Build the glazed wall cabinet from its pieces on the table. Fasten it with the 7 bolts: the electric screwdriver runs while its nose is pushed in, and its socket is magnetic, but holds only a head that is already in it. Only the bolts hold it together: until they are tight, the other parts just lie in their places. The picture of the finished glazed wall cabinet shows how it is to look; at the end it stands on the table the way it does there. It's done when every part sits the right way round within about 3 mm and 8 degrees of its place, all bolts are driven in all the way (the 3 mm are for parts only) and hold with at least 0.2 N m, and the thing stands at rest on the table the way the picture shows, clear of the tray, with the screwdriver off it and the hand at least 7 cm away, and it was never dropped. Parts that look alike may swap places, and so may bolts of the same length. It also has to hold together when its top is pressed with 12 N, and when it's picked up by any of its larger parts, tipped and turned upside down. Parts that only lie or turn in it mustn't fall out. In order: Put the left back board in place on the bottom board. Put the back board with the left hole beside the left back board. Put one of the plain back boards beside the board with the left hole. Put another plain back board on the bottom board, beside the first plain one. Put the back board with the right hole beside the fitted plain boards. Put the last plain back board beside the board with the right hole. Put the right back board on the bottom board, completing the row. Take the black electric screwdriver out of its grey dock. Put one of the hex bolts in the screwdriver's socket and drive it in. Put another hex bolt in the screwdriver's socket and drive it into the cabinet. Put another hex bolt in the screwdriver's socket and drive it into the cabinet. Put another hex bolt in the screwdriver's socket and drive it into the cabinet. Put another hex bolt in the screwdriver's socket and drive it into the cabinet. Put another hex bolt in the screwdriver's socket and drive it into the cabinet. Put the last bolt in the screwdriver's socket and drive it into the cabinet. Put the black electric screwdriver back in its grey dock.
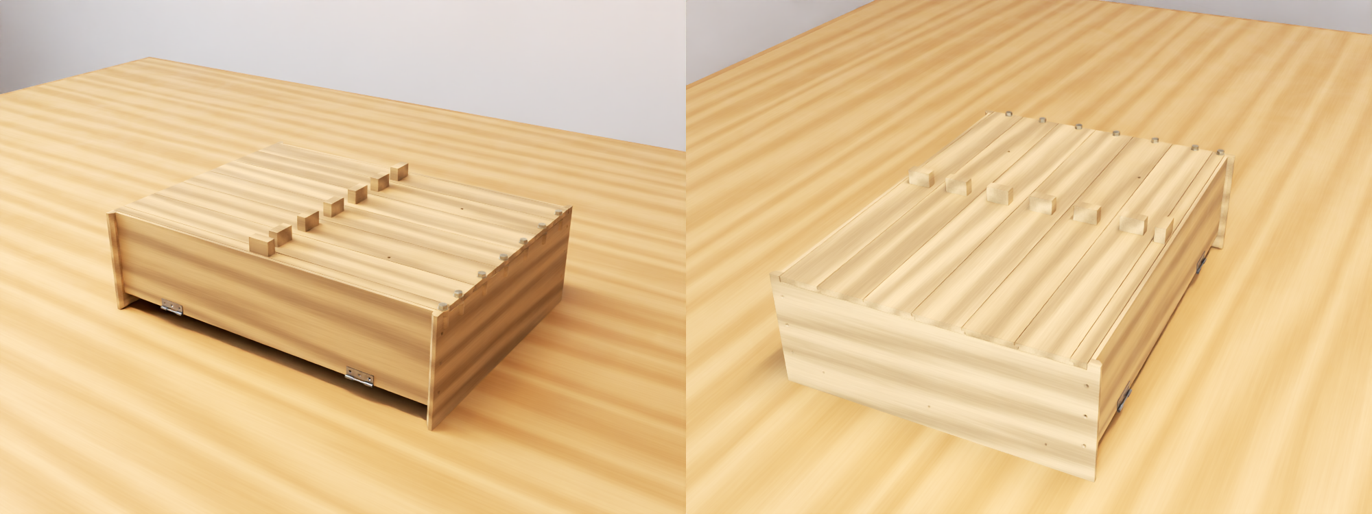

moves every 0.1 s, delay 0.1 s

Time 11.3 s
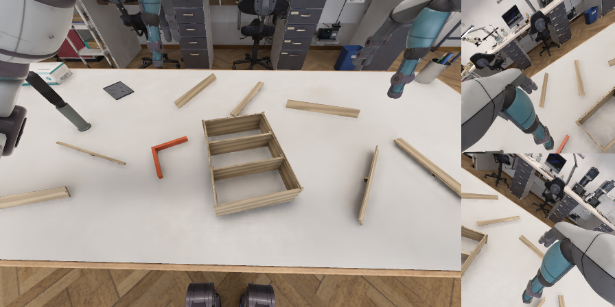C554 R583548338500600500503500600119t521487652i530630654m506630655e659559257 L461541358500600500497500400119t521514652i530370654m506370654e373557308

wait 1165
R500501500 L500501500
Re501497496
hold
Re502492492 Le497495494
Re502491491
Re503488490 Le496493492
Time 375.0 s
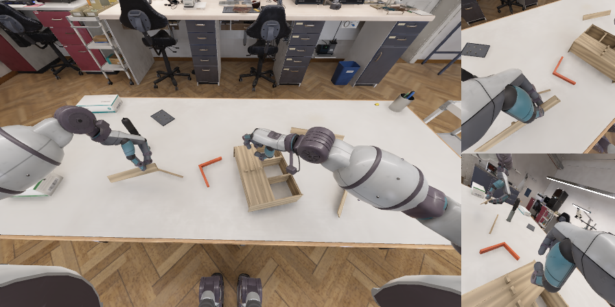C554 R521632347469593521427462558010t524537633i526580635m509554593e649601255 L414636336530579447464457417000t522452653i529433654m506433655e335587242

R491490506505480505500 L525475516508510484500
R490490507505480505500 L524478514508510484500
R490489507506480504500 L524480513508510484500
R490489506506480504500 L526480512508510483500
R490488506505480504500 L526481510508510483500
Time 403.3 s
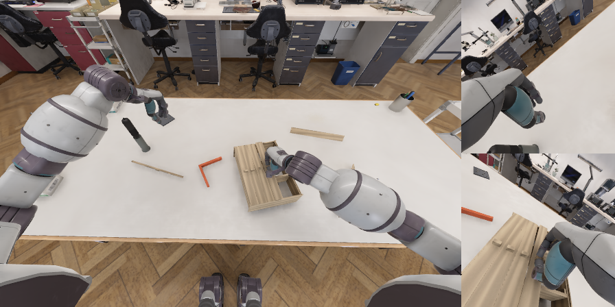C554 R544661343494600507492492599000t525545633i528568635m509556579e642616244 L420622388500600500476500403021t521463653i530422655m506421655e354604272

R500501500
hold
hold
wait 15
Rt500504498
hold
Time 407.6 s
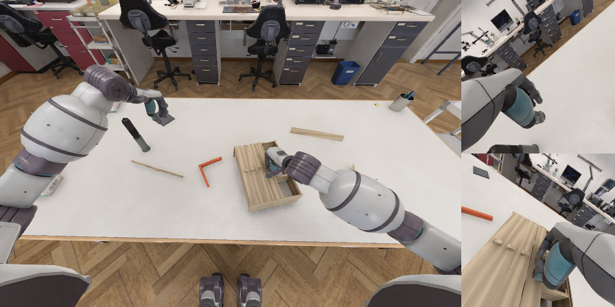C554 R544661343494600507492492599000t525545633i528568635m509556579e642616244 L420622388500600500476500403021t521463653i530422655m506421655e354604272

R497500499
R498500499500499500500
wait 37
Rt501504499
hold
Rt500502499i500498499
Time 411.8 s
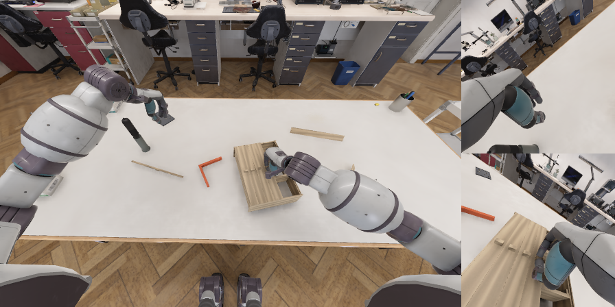C554 R543661343494600507491492599000t525545633i528568635m509556579e642616244 L420622388500600500476500403021t521463653i530422655m506421655e354604272

Rt500500499i500501500
Rt500499500
Rt500499500i500501500
Rt500499500
Rt500498500i500502500
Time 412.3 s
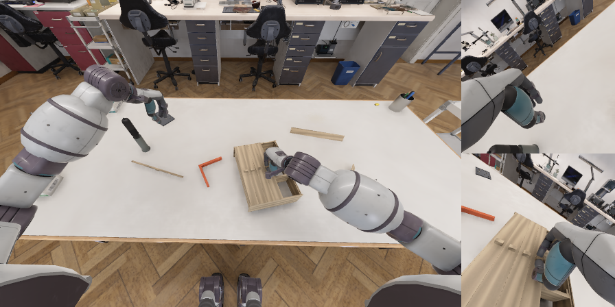C554 R543661343494600507491492599000t525544633i528570636m509556579e642616244 L420622388500600500476500403021t521463653i530422655m506421655e354604272

Rt500497500i500503500
hold
Rt500499500i499503500m500499506
Rt500501501i499501500m500498509
R500499500t500498501i499504500m500498509
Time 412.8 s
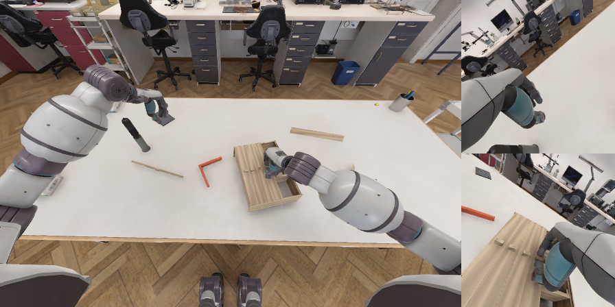C554 R543661343494600507491492599003t524541633i527574636m509555584e642616244 L420622388500600500476500403021t521463653i530422655m506421655e354604272

R500497500t500496500i499506500m500500507
R500490500m500500505e503495505
R501483500
R501476500m500500502
R500471500
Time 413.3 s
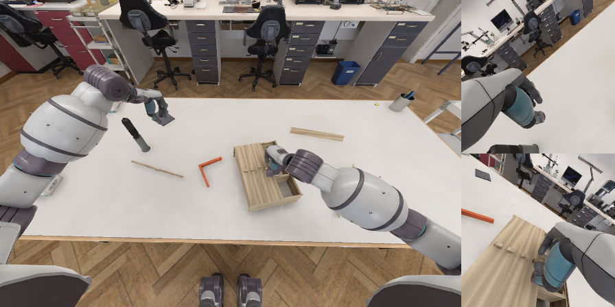C554 R543655343494600507491492599010t524537633i526580636m509554592e643614246 L420622388500600500476500403021t521463653i530422655m506421655e354604272

R500473500
R499478500
R499488500
R500495500
hold
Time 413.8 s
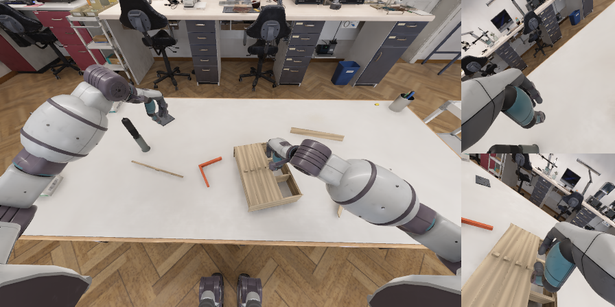C554 R543646343494600507491492599010t524537633i526580636m509554593e644612248 L420622388500600500476500403021t521463653i530422655m506421655e354604272

hold
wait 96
B500497500
B501491500
B501482500
B502475500
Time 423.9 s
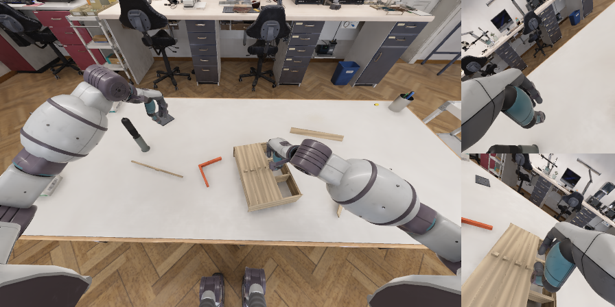C554 R544646343494600507491492599010t524537633i526580636m509554593e646612249 L421622388501600500476500403021t521463653i530422655m506421655e357604272

B502469500
R502500500 B503466500
B503464500
B503466500
B502470500
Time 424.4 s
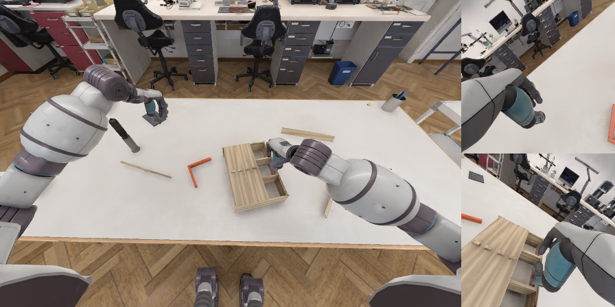C554 R543646343494600507491492599010t524537633i526580636m509554593e646612249 L420622388500600500476500403021t521463653i530422655m506421655e356604272

B502476500
B501482500
B501490500
B500495500
B500492500
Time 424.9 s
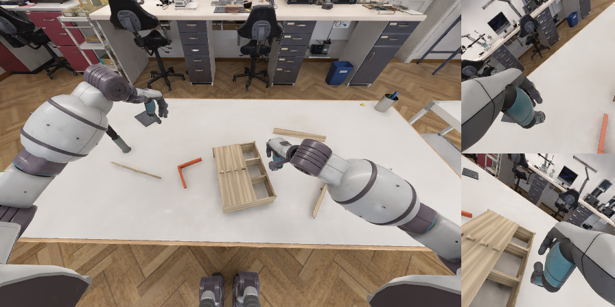C554 R543646343494600507491492599010t524537633i526580636m509554593e644612248 L420622388500600500476500403021t521463653i530422655m506421655e354604272

B500484500
B500475500
B500469500
B500466500
B500466501
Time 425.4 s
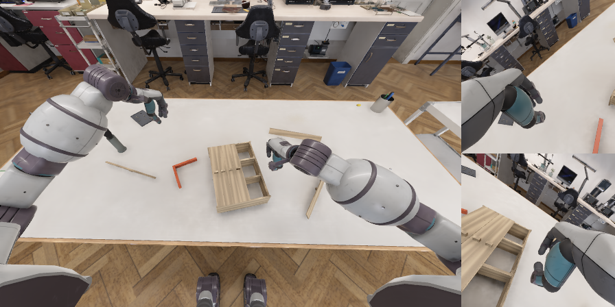C554 R543646343494600507491492599010t524537633i526580636m509554593e646612248 L420622388500600500476500403021t521463653i530422655m506421655e356604272

B500470501
B500475501
B500483500
B500491500
B501496500
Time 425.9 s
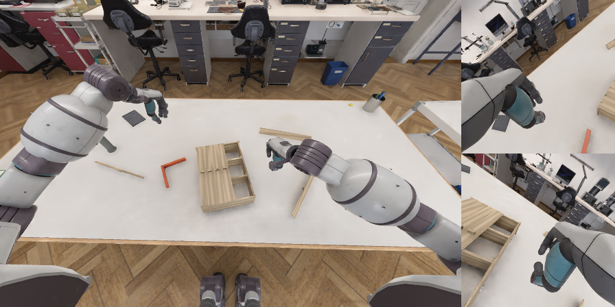C554 R543646343494600507491492599010t524537633i526580636m509554593e644612248 L420622388500600500476500403021t521463653i530422655m506421655e354604272

B503494500
B506487500
B509479500
B511473500
B512468500
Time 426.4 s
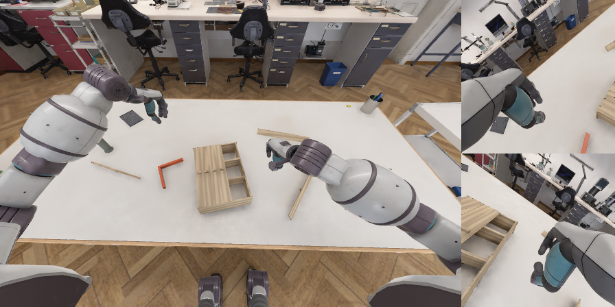C554 R543646343494600507491492599010t524537633i526580636m509554593e646612249 L421622388501600500476500403021t521463653i530422655m506421655e357604272

B513465500
B515463500
B516462500
B515462501
B514463501
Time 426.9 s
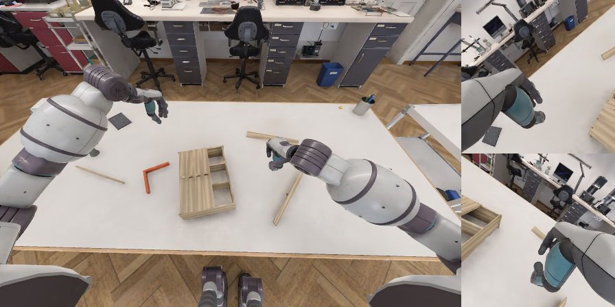C554 R543646343494600507491492599010t524537633i526580636m509554593e646612249 L420622388500600500476500403021t521463653i530422655m506421655e356604272

B514466500
B512470500
B510475500
B508480500
B506486500
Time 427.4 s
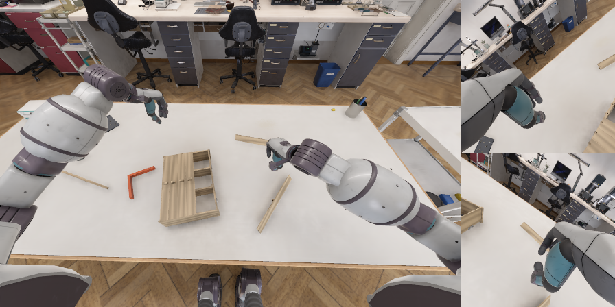C554 R543646343494600507491492599010t524537633i526580636m509554593e645612248 L420622388500600500476500403021t521463653i530422655m506421655e355604272

hold
hold
hold
hold
L500500500
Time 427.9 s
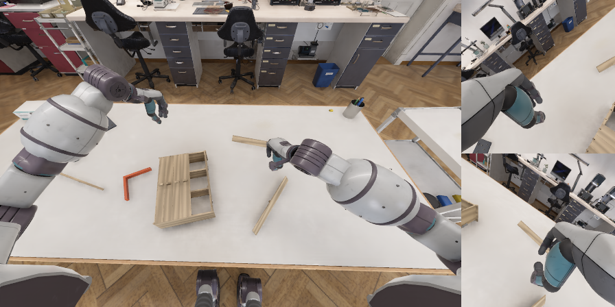C554 R543646343494600507491492599010t524537633i526580636m509554593e645612249 L420622388500600500476500403021t521463653i530422655m506421655e355604272

hold
hold
hold
hold
hold
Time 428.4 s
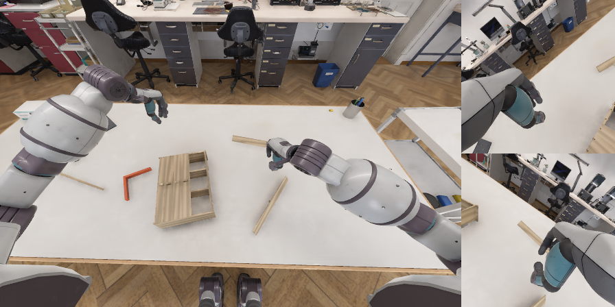C554 R543646343494600507491492599010t524537633i526580636m509554593e644612248 L420622388500600500476500403021t521463653i530422655m506421655e354604272

hold
hold
hold
hold
hold
hold
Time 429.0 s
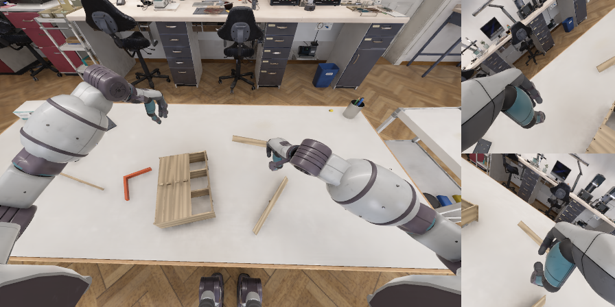C554 R543646343494600507491492599010t524537633i526580636m509554593e644612248 L420622388500600500476500403021t521463653i530422655m506421655e354604272

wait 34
L503501501t500497499i500502499m500502499
L509504502499500500500t501494499i500504499m500503499
L518508505497500501500t501491498i500506499m500504499
L526511508495500501500t501490498i500506499m500503499
L536516510493500502500t500503501i500498501m500499501
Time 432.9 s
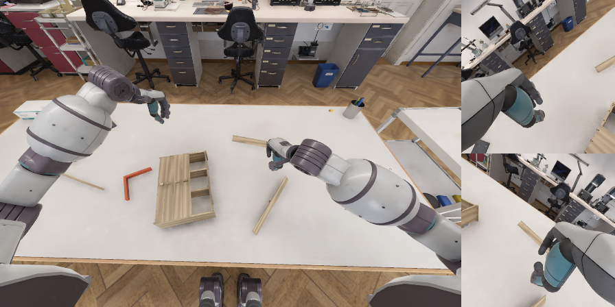C554 R543646343494600507491492599010t524537633i526580636m509554593e644612249 L425624389500600498476498403010t522456652i530426654m506425654e359607277

L543520512492500502500m500498501
L549522513492500502500
L551522513492500502500
L552522513492500503500
L552522513492501503500
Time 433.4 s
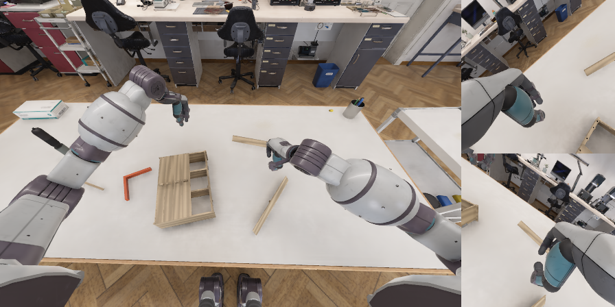C554 R543646343494600507491492599010t524537633i526580636m509554593e644612249 L447635394497599484476483404016t522460653i530424655m506423655e379613294

L553523513492501502500
L553524513492500502500
L553524513492500502500
L553523513492500502500
L551523513492500502500
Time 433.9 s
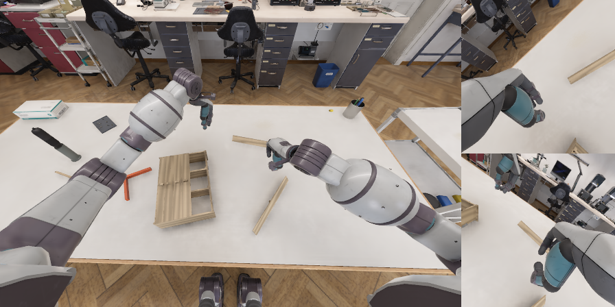C554 R543646343494600507491492599010t524537633i526580636m509554593e644612249 L473646400492595469477468408017t522460653i530424655m506423655e403615309

L550522512492500502500
L550522512493500502500e550492523
L550521513493500502500
L550522513493500502500
L550524511492500502500
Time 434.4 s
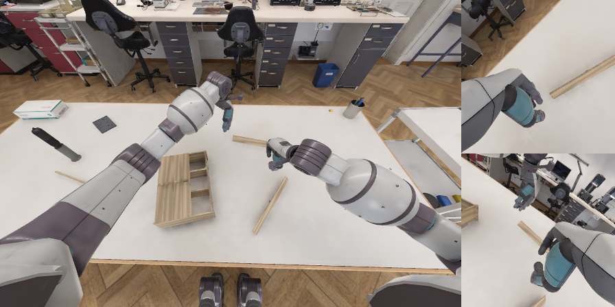C554 R543646343494600507491492599010t524537633i526580636m509554593e644612249 L499657405489588455478453414017t522460653i530424655m506423655e431611320

L547524510493500502500
L541522508495500502500
L530522504496501501500
L519522498498500501500
L508520494499500500500
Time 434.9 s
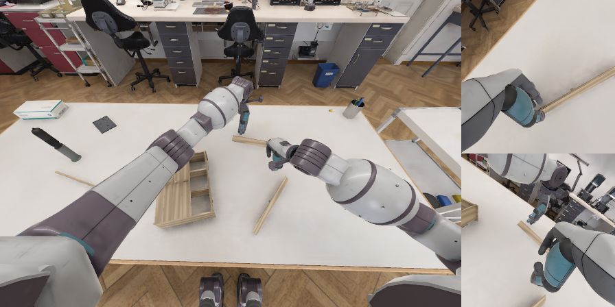C554 R543646343494600507491492599010t524537633i526580636m509554593e644612249 L518668408486582444479442421017t522460653i530424655m506423655e455604325

L501517492
L498513493
L498511494
L499506496
hold
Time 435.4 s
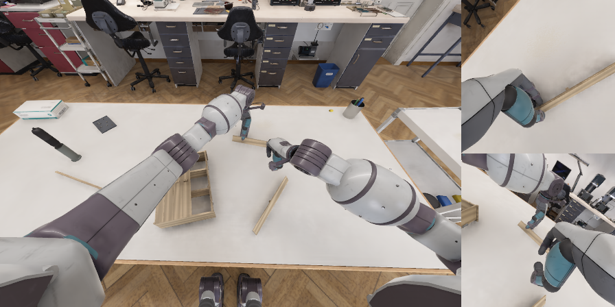C554 R543646343494600507491492599010t524537633i526580636m509554593e644612248 L519676405486582444480442421017t522460653i530424655m506423655e454608322

hold
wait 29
Lt500496500i500503500m500503500
Lt500494500i500505500m500505500
Li500506500m500505500
Lt500495500i500506500m500506500
